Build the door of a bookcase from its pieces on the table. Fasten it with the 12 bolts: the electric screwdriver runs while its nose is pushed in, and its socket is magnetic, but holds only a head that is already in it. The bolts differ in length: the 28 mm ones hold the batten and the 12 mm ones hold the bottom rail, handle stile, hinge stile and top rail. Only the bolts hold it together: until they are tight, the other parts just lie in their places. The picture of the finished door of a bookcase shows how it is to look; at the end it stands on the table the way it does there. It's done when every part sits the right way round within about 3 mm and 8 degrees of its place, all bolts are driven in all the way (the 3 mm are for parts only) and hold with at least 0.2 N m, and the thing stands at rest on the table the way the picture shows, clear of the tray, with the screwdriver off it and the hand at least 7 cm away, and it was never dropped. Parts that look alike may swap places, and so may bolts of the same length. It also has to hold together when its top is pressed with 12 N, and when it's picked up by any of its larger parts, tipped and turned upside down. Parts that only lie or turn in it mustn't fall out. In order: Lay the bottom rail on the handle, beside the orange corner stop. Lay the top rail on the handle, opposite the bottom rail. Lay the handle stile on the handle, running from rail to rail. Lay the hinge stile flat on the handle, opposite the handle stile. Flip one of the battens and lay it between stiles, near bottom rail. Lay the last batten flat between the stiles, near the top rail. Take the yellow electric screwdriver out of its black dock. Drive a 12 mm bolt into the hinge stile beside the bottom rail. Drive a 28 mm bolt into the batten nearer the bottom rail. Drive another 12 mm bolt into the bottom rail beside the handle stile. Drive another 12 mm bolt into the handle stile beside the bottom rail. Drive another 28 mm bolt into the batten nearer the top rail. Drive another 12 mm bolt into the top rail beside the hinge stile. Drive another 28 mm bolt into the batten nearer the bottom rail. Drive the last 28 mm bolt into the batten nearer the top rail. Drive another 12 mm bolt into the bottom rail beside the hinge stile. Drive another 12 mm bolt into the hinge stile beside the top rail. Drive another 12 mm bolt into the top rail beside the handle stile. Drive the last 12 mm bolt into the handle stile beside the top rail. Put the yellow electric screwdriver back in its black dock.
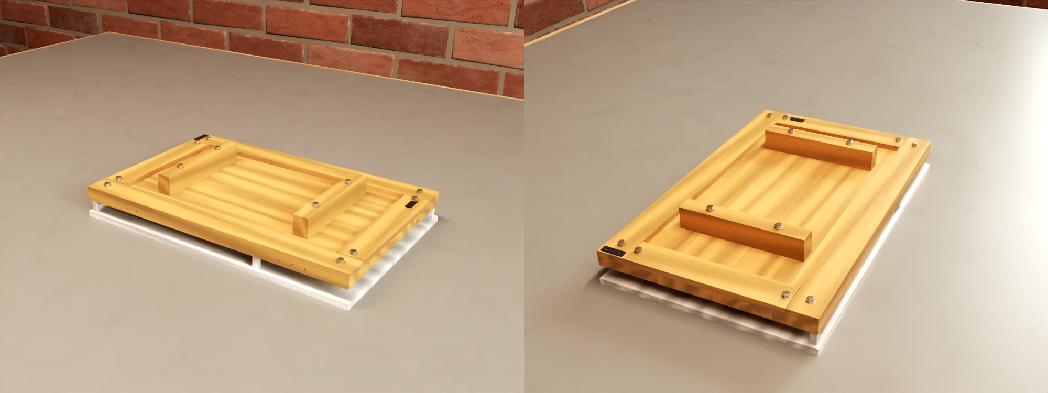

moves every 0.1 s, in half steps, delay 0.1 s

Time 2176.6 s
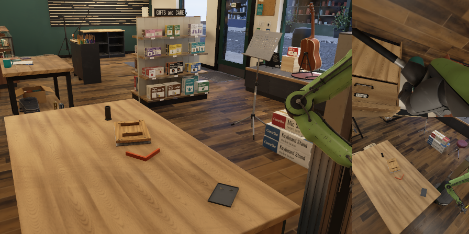C521 R672642411538493408537592509000t535565602i520539566m506538566r490536560e612582503

R476514499507504501500 B500500458
R475514502507504501500 B500500449
R474514506507504501500 B500500441
R476512505506504500500 B500500435
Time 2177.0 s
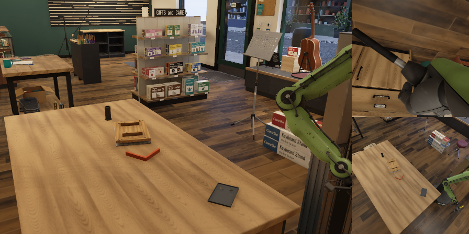C521 R651645417523497403538592507000t535565602i520539566m506538566r490536560e608581513

R480510504i501508491 B500500429
R483510505504502500500 B500500424
R485508506504502500500 B500500420
R486508508504502500500 B500500417
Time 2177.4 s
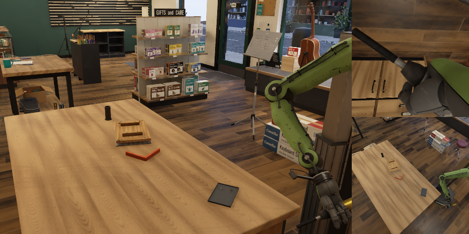C521 R624648433501500400539592500000t535565602i520539566m506538566r490536560e604580533

R490506508504502498500r499508494 B500500416
R496502506 B500500415
R497500503 B500500415
Rm499508494 B500500417
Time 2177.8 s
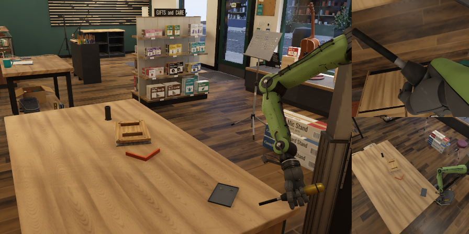C521 R599649458476501403539592492000t535565602i520539566m506538566r490536560e606579558

R502498499 B500500421
R507494495 B500500425
R510492492501500502500m500508494 B500500429
R511490489499498503500 B500500435
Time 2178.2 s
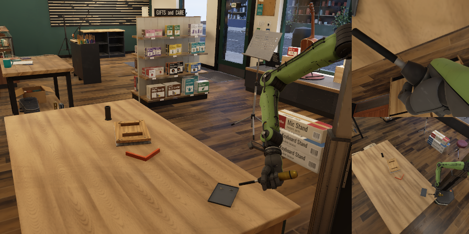C521 R584649484454501411536592483000t535565602i520539566m505538566r490536560e614579581

R510488487 B500500443
R511486485498498501500 B500500451
R512484482499496503500 B500500459
R514482481497496503500r499507493 B500500468
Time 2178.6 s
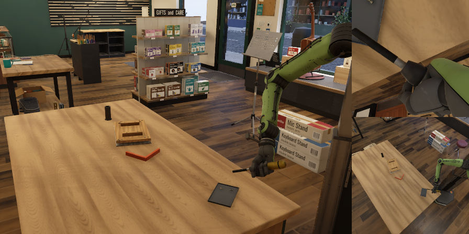C521 R579647501442499419531592477000t535565602i520539566m505538566r490536560e623580596

R515482479497496503500 B500500478
R515482479497496503500 B500500488
R515480479497496503500r500508494
R512484482499496503500
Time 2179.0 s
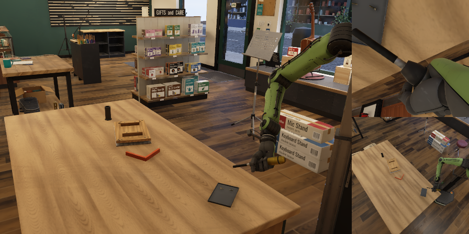C521 R580643504440495420528592473000t535565602i520539566m505538565r490535559e629581602

R510488487499498503500
R506492493
R504494498
Rm500508495
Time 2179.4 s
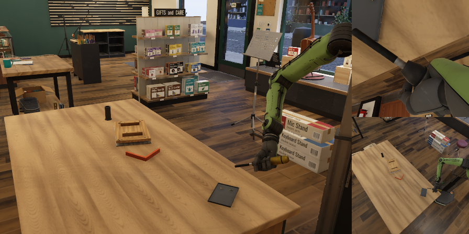C521 R582641502441493420526593473000t535565602i520539566m505538565r491536559e630582602

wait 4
R500498500r499508495
hold
R502502499
R503512501e500512500
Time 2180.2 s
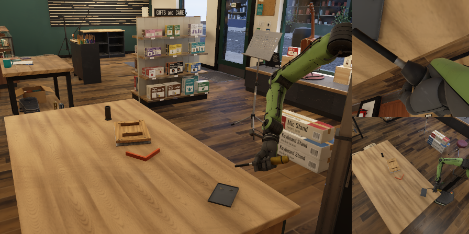C521 R582641501441493420526593473000t535565602i520539566m505538566r490536560e630582601

R501526502e496526502
R500542500e494542502
R499552498e496554502
R499562498e494562502
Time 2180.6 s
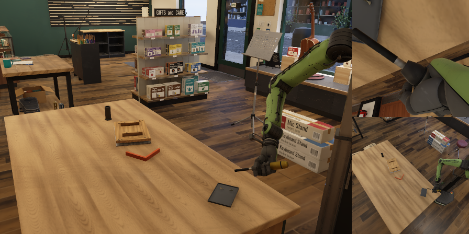C521 R582648502441493420526593472000t535565602i520539566m505538566r490536560e630587601

R502564499e491564504
R504564498e485564506
R501558497e477560507
R500550496i500508491e471552510
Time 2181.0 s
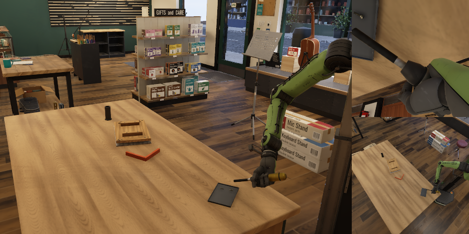C521 R582661502440491421524593471000t535565602i520539566m505538566r490536560e633600600

R500536496e470538510
R502520495e470520512
hold
hold
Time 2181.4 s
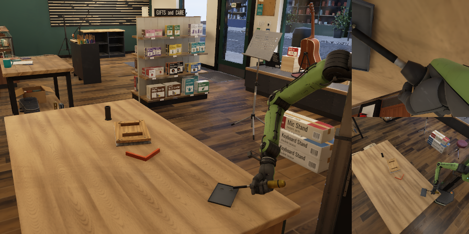C521 R582668501441493420526593472000t535565602i520539566m505538566r490536560e631608601

hold
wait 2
Ri501508492m501508494r499508494
hold
hold
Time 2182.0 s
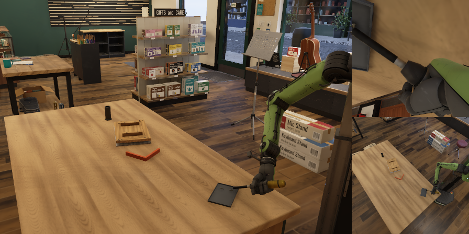C521 R582667501441493420526593472000t535565602i520539566m506538566r490536560e630608601

Rm500508494
hold
hold
hold
hold
Rm499508494
hold
hold
Ri501508491
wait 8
Rm500508495
hold
hold
hold
Rr500508493
hold
hold
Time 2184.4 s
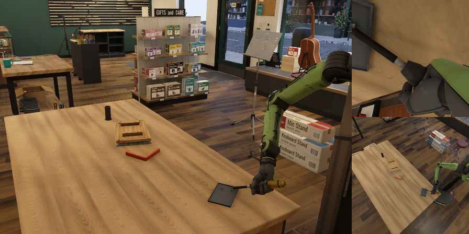C521 R582667501441493420526593472000t535565602i520539566m505538566r490536559e630608601

hold
hold
hold
hold
Rr499508494
hold
hold
hold
Rm501508494
hold
Rm500508494
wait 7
Rm500508495
Rr499508495
hold
hold
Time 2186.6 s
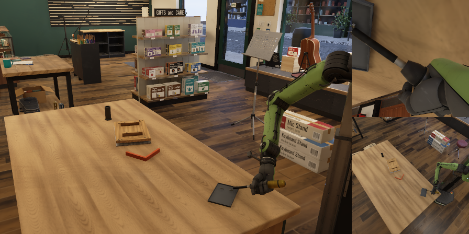C521 R582667501441493420526593472000t535565602i520539566m506538566r490536560e630608601

hold
hold
hold
Rm499508494
hold
Rr499508494
hold
hold
hold
hold
Ri500508492
Rm500508494
hold
Rr500508494
hold
Rm501508495
hold
hold
Ri501508491m500508494
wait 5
Rm499508494
hold
Ri501508491
Rr499507493
hold
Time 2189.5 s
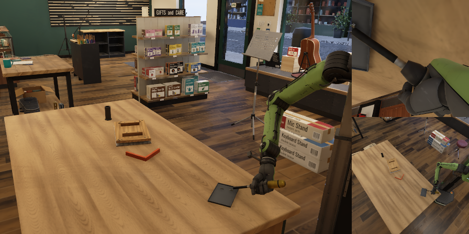C521 R582667501441493420526593472000t535565602i520539566m505538566r491536560e630608601

hold
hold
Rr499508494
hold
Rm500508495
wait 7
Rr499508495
hold
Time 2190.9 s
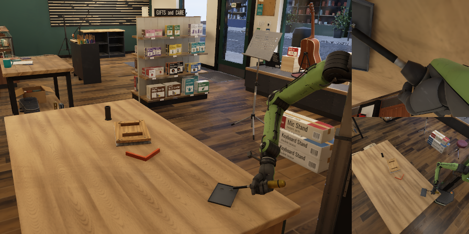C521 R582667501441493420526593472000t535565602i520539566m505538566r490536559e630608601

hold
hold
Rr500508494
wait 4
Rm501508494
Ri501508492
hold
hold
hold
Rm499508495
hold
hold
Rm500508494r499508494
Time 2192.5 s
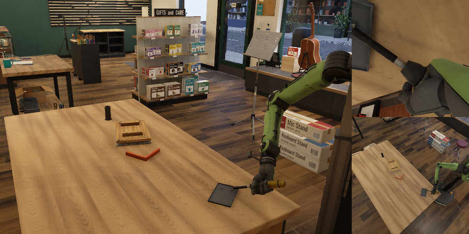C521 R582667501441493420526593472000t535565602i520539566m506538566r490536560e630608601

hold
hold
hold
hold
hold
hold
hold
hold
Ri500508491
hold
hold
Ri501508491
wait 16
Rm499508494
hold
hold
Rr499507494
hold
hold
Rm500508494
hold
hold
hold
hold
hold
R500502500500500500500m501508495
R498510496498502501500
R498514496496504502500
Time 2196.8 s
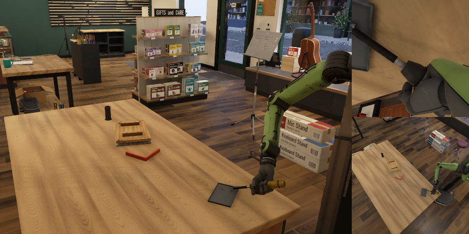C521 R582668501441492420526592472000t535565602i520539566m506538566r490536559e631609601

R497508497
R496500502
R496498506502500499500
hold
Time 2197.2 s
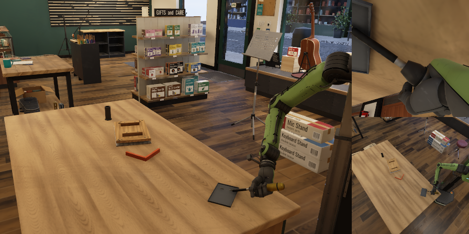C521 R581670501440490421525592470000t535565602i520539566m506538566r490536559e632612600

R499498503m499508494
R499500503
hold
R499500503
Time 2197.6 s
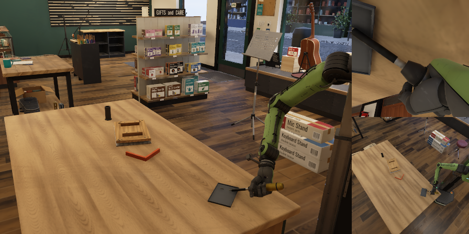C521 R580670501440491421525592470000t535565602i520539566m505538566r490536559e632612600

Rr500508494
R498500501502502499500
R496500500502504499500m500508495
R492500501502504499500
R491498504
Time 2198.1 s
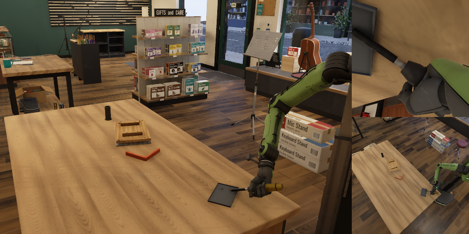C521 R580670501439491421524592471000t535565602i520539566m505538566r491536559e632612600

R490498506
R492498507501500497500
R492500507
R492500507i501508492
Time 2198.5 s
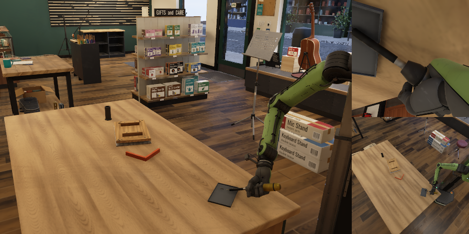C521 R577671502438492422524593471000t535565602i520539566m505538566r491536559e631611599

R493498505
R497498503
hold
hold
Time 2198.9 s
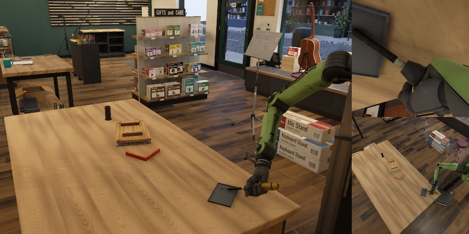C521 R576671503438492422525593471000t535565602i520539566m505538566r491536560e630610599

Rr499508494
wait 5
Rm501508494
hold
hold
Rm500508494
hold
hold
hold
hold
